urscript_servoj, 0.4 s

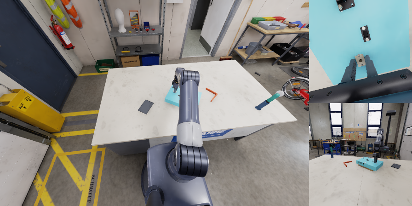R joints 12 80 35 1 65 -71, 693 -133 83, 0 1 -100, -85 53 0, 25. Torso joints 586. Base. Head -6 54. Camera 15 145 842, 58 -6 -81, -10 -99 0
servoj([0.2113, 1.3890, 0.6180, 0.0130, 1.1267, -1.2327])
rq_move(198)
set_torso([0.586])
set_base([0.000, 0.000, 0.0000])
set_head([-0.1031, 0.9415])

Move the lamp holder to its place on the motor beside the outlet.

servoj([0.2067, 1.3913, 0.6073, -0.0011, 1.1407, -1.2218])
rq_move(225)
